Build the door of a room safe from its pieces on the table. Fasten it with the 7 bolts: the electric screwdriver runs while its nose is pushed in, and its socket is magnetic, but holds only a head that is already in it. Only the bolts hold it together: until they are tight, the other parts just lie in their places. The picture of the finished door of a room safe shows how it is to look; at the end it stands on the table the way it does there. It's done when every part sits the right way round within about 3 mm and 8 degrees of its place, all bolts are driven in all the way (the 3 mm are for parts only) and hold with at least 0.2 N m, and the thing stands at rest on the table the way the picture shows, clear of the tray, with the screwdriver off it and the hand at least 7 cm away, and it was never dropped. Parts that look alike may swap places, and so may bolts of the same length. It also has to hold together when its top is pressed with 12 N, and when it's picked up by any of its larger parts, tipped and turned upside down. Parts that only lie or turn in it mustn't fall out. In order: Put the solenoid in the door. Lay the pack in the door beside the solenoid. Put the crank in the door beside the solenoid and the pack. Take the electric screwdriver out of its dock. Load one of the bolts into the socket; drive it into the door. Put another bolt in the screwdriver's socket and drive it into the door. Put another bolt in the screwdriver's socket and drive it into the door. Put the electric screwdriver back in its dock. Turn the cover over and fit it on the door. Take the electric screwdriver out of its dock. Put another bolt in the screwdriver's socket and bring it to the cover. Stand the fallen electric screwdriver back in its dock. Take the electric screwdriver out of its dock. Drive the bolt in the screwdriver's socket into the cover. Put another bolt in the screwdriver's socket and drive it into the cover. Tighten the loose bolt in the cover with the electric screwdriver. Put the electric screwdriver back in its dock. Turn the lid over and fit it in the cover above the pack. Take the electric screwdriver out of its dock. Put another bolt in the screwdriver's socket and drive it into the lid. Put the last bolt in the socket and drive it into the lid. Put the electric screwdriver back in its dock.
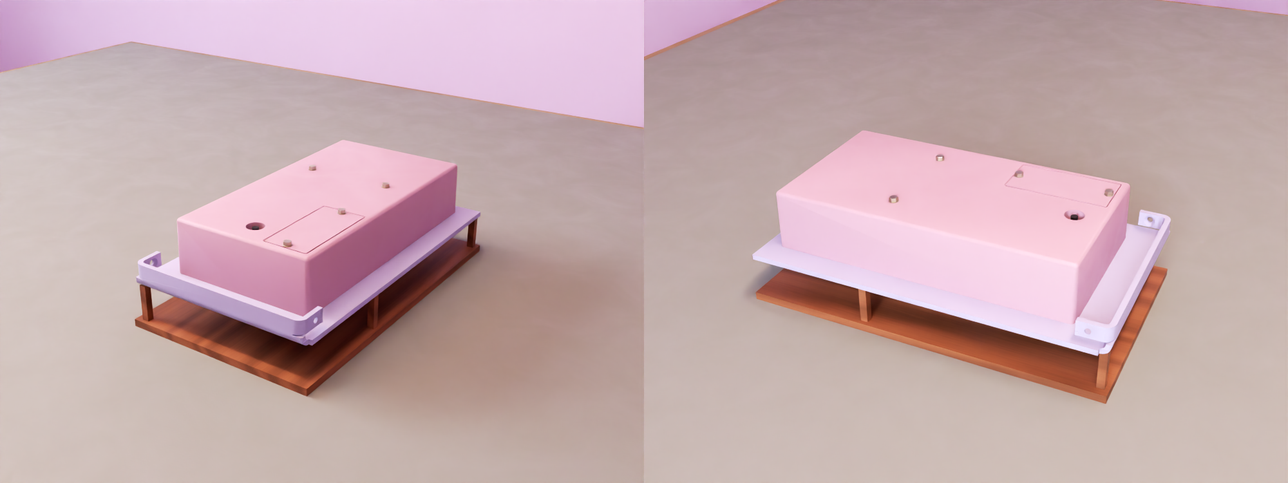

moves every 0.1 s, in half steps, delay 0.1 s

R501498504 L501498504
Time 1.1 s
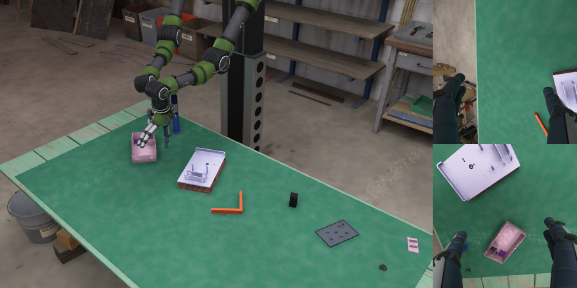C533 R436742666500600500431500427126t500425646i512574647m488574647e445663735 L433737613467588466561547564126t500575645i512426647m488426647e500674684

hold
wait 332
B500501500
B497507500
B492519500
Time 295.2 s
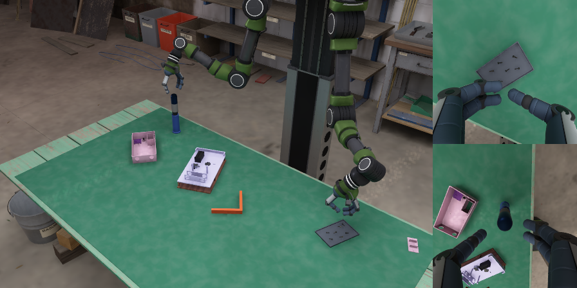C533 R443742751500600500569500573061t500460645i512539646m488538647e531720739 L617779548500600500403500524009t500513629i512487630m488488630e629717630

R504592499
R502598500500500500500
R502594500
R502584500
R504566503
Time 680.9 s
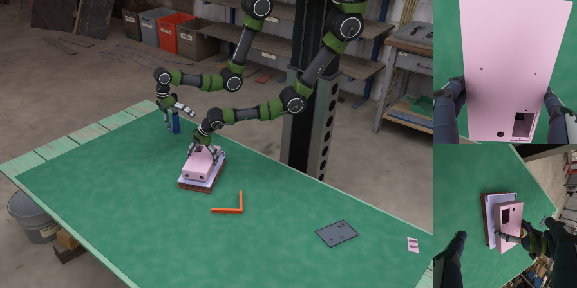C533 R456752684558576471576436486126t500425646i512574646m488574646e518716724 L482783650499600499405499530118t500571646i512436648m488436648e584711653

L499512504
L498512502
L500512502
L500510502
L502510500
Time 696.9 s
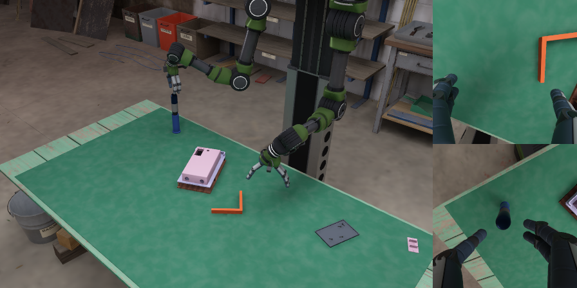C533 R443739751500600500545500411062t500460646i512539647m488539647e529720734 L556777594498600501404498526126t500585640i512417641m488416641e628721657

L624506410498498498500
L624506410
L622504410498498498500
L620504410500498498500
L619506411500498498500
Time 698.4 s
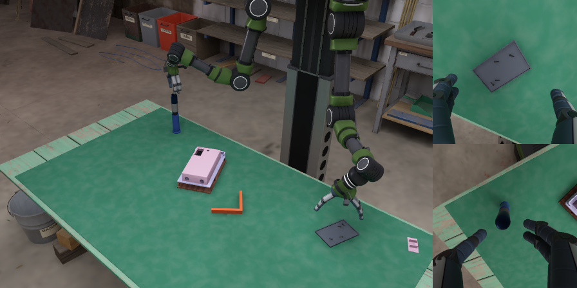C533 R443739751500600500545500411062t500460646i512539647m488539647e530720734 L617779548499600501403499524126t500585640i512417641m488416641e629717630

hold
hold
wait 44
R502504502
R499516504
R497536506498500502500
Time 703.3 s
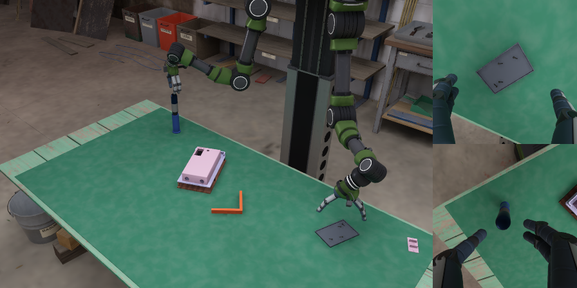C533 R443740751500600500545500411062t500460646i512539647m488539647e530720734 L617779548499600501403499524126t500585640i512417641m488416641e630717629

R495560505496500501500
R497580504493500503500
R497594504
R500596502
R502590502
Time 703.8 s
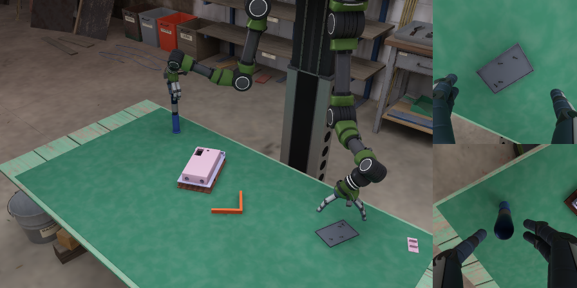C533 R442753751499600498545498411062t500460646i512539647m488539647e534720734 L617779548499600501403499524126t500585640i512417641m488416641e630717629

R500576502
R502560502
R502544502
R502526502
hold
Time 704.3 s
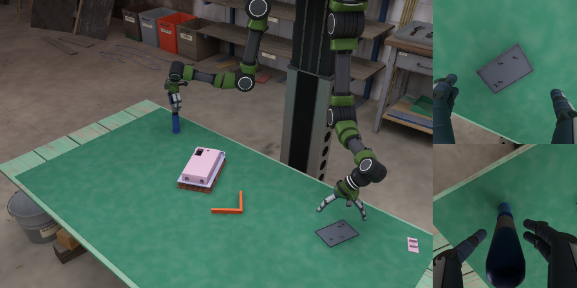C533 R442766751499600497545498411062t500460646i512539647m488539647e536721734 L617779548499600501403499524126t500585640i512417641m488416641e630717629

hold
hold
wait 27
R502502502t500505500i500495500m500495500
R502508500
R504514501t500505500i500495500m500495500
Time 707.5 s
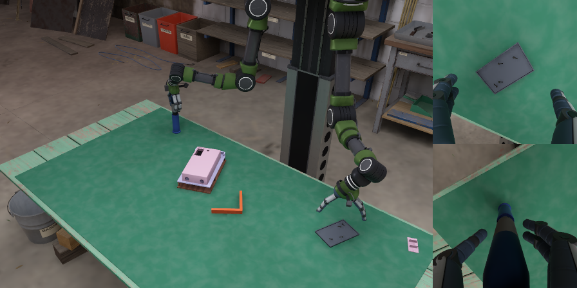C533 R442767751499600497545498411055t500463646i512536647m488535647e537721734 L617779548499600501403499524126t500585640i512417641m488416641e630717629

R504518501t500504500i500495500m500496500
R504516503498500500500t500505499m500495499
Rt500512498i500491499m500491498
Rt500514497i500489498m500488498
Rt500497501i500501500m500502501
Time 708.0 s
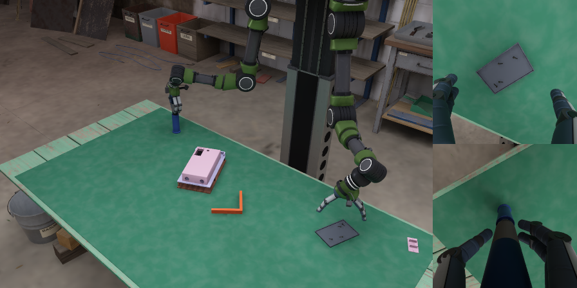C533 R443770752499600497545498411031t500476644i512525645m488524645e537721734 L617779548499600501403499524126t500585640i512417641m488416641e630717629

Rt500497502i500496501m500497501
Ri500492501m500497501
Rt500499500
Rt500499500i500498500m500495500
Ri500501500m500495500
Rt500504499i500496498m500497499
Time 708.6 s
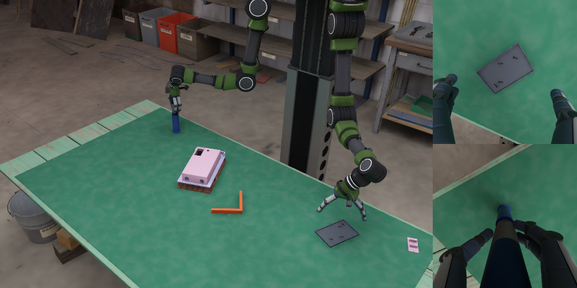C533 R443770751499600497545497411034t500471646i512523647m488521647e537721734 L617779548499600501403499524126t500585640i512417641m488416641e630717629

Rt500513497i500488497m500491497
Rt500520493i500482494m500485494
R500498502t500520492i500481493m500483493
Ri500480493m500482494
Rt500519493
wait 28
Ri500480492
hold
hold
hold
hold
hold
hold
hold
hold
hold
hold
hold
hold
hold
hold
hold
hold
hold
hold
hold
hold
hold
hold
Ri500479492
hold
hold
hold
hold
hold
hold
hold
Rt500518494 L500498502498500500500
L499494504494504499500
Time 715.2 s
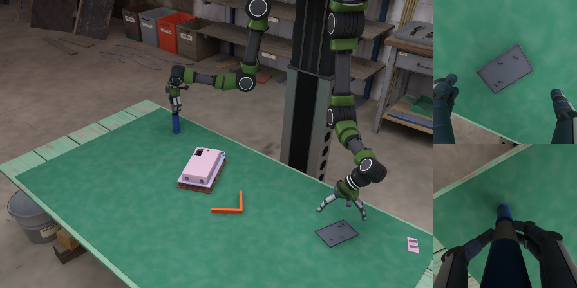C533 R443770751499600496545497411026t500477644i512520647m488520646e537721734 L617779548499600501403499524126t500585640i512417641m488416641e630717629

L499490506486512498500
Rt500519493 L499484506476520496500
L501482508470528497500
L501478506466532496500
L503476509464534496500
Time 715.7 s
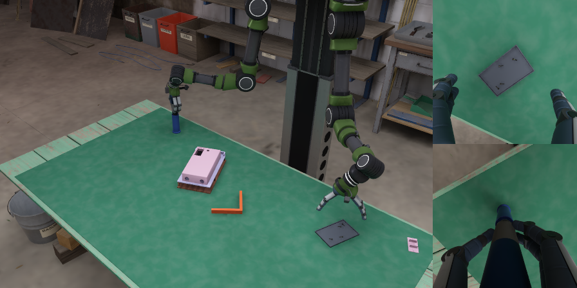C533 R443770751499600496545497411026t500477644i512520647m488520646e537721734 L617777548500599488406504534126t500585640i512417641m488416641e629719636

L503476509465536494500
L505476509465536492500
L503478509465538492500
L503478507467538492500
L501476506467538492500
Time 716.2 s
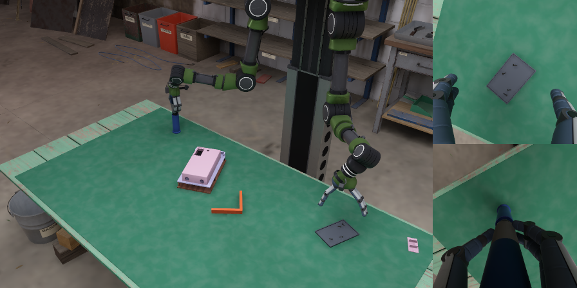C533 R443770751499600496545497411026t500477644i512520647m488520646e537721734 L617772549499594465417519553126t500585640i512417641m488416641e628721646

L503476507467538490500
L503476507467538490500
L503478507469540490500
L503478507469540490500
L503478507470540488500
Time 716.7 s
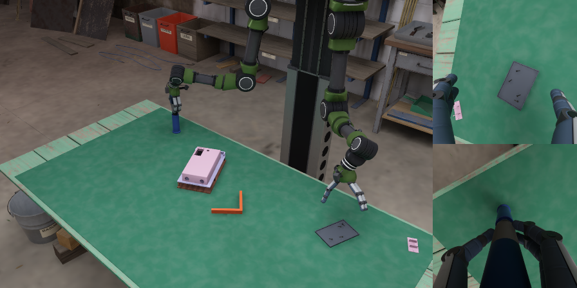C533 R443770751499600496545497411026t500477644i512520647m488520646e537721734 L617767549491583445437538568126t500585640i512417641m488416641e628721654

L505478507470540488500
L507478507472542487500
L508478510472542487500
L508482510474542487500
L510488512474542487500
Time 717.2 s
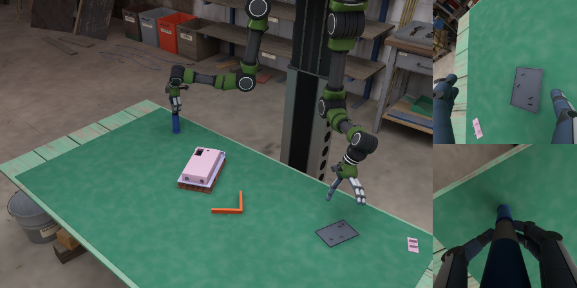C533 R443770751499600496545497411026t500477644i512520647m488520646e537721734 L618763550480572434461556573126t500585640i512417641m488416641e628721660

L512498512474542485500
L510508512474542485500
L508516510474542485500
L506520509476542486500
L507522507476542484500
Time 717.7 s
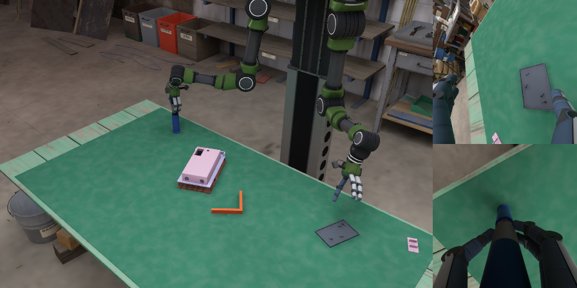C533 R443770751499600496545497411026t500477644i512520647m488520646e537721734 L619764552467563429488571569126t500585640i512417641m488416641e627721664

L507522507479544482500
L507522505479544482500
L505522505479544482500
L505522505481544482500
L506520503481542482500
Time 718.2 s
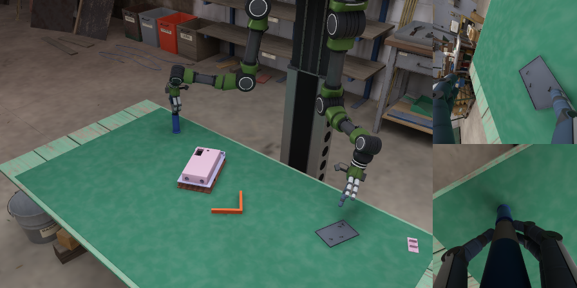C533 R443770751499600496545497411026t500477644i512520647m488520646e537721734 L620768553454557432513580559126t500585640i512417641m488416641e626721665

L506520503481544482500
L506520503481544480500
L504522503481544480500
L504520503483544479500
L504522503483544479500
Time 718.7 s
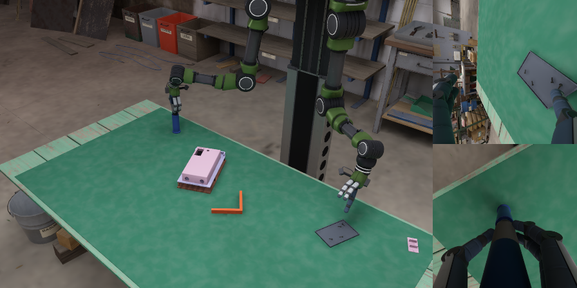C533 R443770751499600496545497411026t500477644i512520647m488520646e537721734 L620772553442556441539583540126t500585640i512417641m488416641e627721663

L506520503485544479500
L504520503485544479500
L504520503485544479500
L504518501486544477500
L504520501486544477500
